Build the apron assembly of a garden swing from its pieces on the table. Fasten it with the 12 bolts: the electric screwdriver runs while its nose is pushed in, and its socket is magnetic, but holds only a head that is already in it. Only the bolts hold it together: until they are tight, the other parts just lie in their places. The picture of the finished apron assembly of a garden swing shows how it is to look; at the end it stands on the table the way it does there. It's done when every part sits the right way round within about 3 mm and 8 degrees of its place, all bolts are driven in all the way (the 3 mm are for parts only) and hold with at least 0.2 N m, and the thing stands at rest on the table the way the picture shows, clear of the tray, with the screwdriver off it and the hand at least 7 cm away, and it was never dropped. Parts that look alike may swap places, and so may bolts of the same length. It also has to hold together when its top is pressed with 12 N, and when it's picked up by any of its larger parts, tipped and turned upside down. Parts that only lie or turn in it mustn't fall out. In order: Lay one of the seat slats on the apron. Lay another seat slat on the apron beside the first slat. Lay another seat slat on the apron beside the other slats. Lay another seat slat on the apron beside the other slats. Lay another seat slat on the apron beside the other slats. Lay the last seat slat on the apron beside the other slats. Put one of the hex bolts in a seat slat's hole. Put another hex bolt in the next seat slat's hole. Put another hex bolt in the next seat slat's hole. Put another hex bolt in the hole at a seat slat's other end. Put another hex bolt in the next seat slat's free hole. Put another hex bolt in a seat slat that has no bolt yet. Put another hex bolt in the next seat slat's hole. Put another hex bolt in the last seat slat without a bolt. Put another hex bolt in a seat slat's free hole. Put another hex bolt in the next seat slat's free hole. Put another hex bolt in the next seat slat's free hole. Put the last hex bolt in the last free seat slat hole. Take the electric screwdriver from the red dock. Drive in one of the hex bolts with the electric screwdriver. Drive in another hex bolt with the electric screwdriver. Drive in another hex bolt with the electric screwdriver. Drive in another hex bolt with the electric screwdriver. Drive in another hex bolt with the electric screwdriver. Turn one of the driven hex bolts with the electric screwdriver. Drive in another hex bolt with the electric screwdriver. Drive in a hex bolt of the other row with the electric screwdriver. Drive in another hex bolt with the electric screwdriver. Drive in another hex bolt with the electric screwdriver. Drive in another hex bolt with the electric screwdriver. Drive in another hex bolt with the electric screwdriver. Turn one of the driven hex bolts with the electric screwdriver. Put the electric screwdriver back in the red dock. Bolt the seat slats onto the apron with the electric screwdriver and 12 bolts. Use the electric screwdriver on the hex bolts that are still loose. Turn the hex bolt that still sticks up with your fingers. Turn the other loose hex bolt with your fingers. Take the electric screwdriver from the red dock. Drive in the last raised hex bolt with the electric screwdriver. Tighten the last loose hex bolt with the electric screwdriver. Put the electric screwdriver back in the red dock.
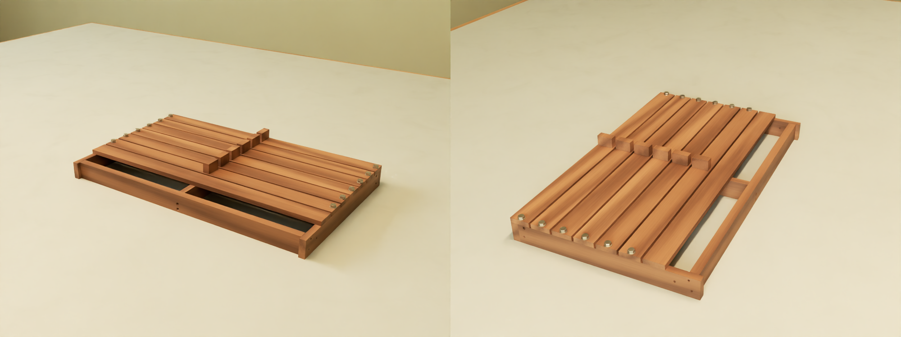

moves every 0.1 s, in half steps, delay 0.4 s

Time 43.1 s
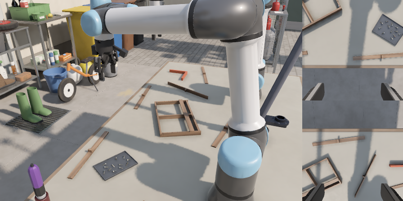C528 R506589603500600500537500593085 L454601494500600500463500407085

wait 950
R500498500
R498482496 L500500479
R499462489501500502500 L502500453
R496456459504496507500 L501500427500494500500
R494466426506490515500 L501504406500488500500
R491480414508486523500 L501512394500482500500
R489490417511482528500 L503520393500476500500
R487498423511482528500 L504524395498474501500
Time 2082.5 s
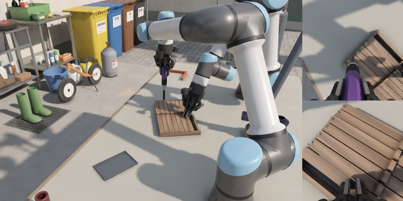C528 R542662519465590473437499578009 L515626563498600499575501434027

hold
hold
hold
hold
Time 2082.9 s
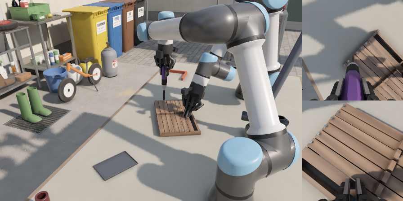C528 R542662519465590473437499578009 L515626563498600499575501434027

hold
hold
hold
hold
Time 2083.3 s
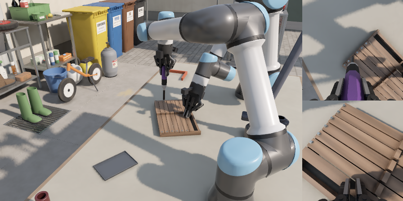C528 R542662519465590473437499578009 L515626563498600499575501434027

hold
hold
hold
hold
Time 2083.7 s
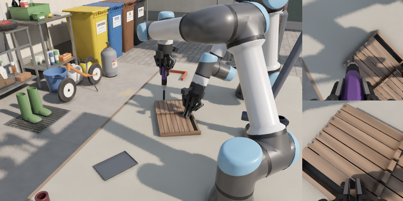C528 R542662519465590473437499578009 L515626563498600499575501434027

hold
hold
hold
hold
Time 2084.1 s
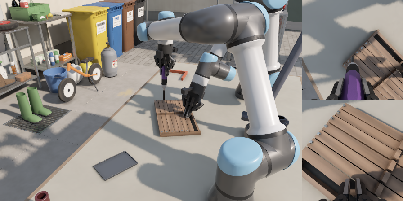C528 R542662519465590473437499578009 L515626563498600499575501434027

hold
hold
hold
hold
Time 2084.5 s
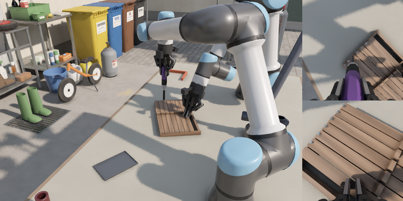C528 R542662519465590473437499578009 L515626563498600499575501434027

hold
hold
hold
hold
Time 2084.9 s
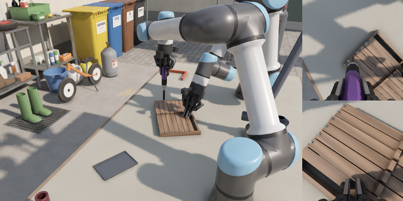C528 R542662519465590473437499578009 L515626563498600499575501434027

hold
hold
hold
hold
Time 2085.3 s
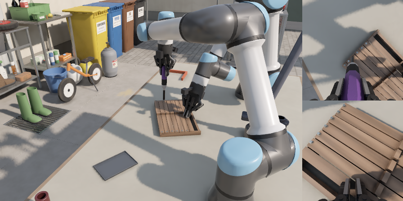C528 R542662519465590473437499578009 L515626563498600499575501434027

hold
hold
hold
hold
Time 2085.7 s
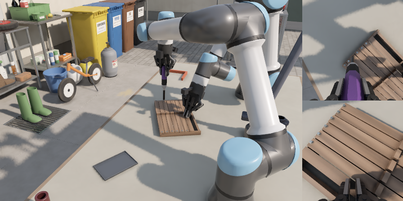C528 R542662519465590473437499578009 L515626563498600499575501434027

hold
hold
hold
hold
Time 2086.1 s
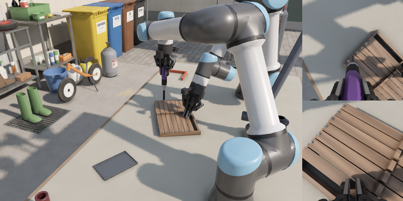C528 R542662519465590473437499578009 L515626563498600499575501434027

hold
hold
hold
hold
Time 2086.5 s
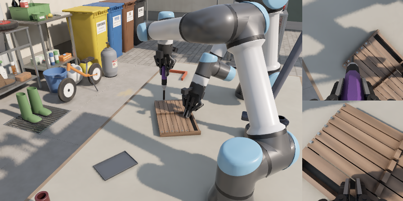C528 R542662519465590473437499578009 L515626563498600499575501434027

hold
hold
hold
hold
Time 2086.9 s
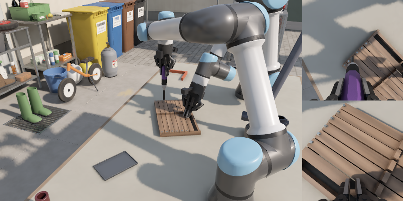C528 R542662519465590473437499578009 L515626563498600499575501434027

hold
hold
hold
hold
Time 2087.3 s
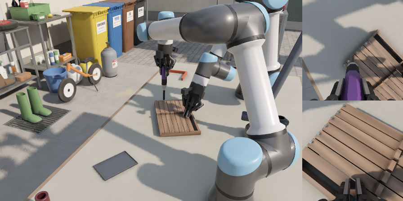C528 R542662519465590473437499578009 L515626563498600499575501434027

hold
hold
hold
hold
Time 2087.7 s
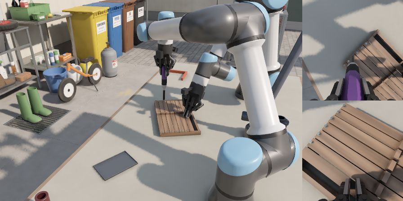C528 R542662519465590473437499578009 L515626563498600499575501434027

hold
hold
hold
hold
